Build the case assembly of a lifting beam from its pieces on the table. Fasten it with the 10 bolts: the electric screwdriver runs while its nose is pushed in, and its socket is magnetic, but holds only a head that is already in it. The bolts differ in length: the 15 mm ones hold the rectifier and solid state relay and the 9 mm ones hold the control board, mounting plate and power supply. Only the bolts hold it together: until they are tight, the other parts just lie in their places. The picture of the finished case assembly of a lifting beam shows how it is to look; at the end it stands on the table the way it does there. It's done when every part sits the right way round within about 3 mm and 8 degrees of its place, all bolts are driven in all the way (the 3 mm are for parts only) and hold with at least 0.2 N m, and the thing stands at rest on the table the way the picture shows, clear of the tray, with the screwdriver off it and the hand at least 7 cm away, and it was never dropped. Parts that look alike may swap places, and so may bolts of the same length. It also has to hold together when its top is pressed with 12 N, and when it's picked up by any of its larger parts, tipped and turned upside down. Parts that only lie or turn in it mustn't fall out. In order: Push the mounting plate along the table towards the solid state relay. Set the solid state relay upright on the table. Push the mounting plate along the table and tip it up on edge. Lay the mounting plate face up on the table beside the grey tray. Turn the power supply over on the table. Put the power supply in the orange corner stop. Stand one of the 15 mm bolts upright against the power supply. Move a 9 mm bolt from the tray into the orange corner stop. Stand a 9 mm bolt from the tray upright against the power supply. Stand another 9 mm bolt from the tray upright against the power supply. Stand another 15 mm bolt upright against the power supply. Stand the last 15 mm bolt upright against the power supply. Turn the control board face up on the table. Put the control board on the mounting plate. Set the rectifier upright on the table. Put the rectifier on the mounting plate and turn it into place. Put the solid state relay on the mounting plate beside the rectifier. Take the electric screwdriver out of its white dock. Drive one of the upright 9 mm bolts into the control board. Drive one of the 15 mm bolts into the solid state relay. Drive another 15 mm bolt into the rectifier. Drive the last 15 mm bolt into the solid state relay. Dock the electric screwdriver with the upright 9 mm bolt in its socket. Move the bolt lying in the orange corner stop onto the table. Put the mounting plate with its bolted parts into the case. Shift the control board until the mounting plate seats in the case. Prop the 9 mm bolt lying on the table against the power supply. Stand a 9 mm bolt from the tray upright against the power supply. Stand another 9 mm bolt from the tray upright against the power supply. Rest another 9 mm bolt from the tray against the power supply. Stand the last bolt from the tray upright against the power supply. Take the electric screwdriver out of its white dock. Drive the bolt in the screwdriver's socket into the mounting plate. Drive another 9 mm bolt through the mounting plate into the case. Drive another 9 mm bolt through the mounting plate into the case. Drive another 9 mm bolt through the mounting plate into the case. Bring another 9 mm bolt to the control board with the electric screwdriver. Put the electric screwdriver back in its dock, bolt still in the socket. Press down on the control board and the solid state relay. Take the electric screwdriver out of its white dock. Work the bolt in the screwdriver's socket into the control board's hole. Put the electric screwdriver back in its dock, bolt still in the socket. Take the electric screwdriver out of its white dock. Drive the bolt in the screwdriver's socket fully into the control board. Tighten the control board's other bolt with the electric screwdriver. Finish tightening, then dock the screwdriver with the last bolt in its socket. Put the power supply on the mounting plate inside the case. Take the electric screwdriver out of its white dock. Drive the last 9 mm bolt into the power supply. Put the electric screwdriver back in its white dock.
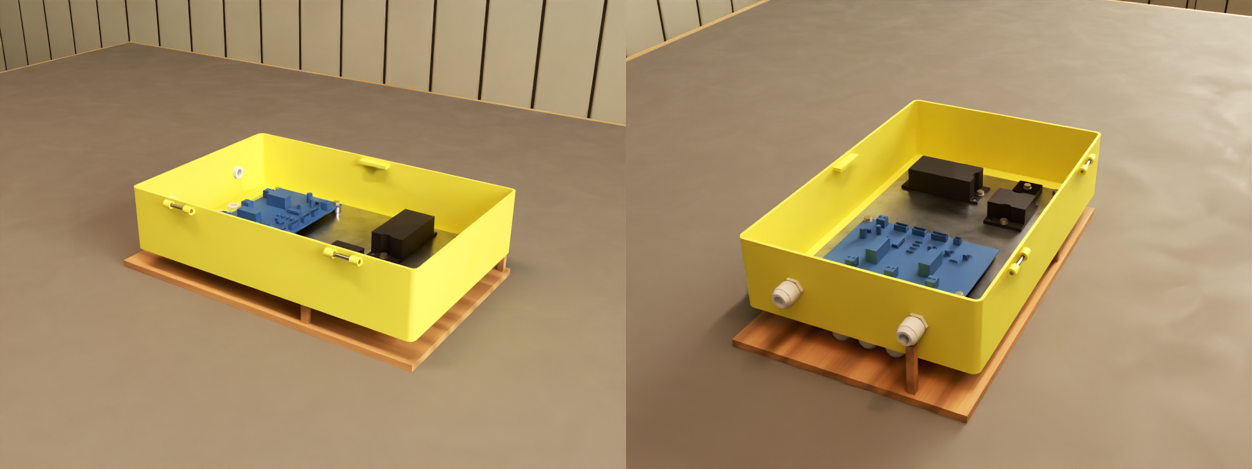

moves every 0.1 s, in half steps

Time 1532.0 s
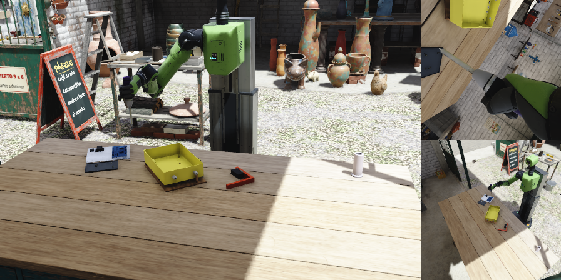C521 R388626729407515466536515408000t536564603i520535572m506534572r491530567e420646830

R539506457500492500500
R538504460500492500500
R530504470499494498500
R519502484499496498500
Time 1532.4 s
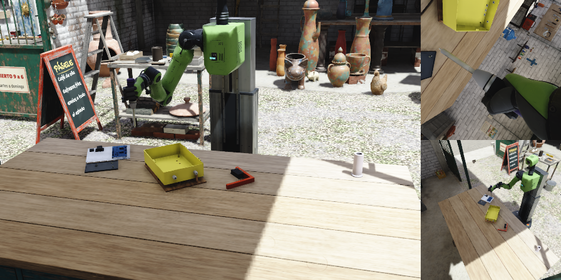C521 R393627722408514463539515409000t536564603i520535572m506534572r491530567e432654821

R512500492
hold
R506502499
hold
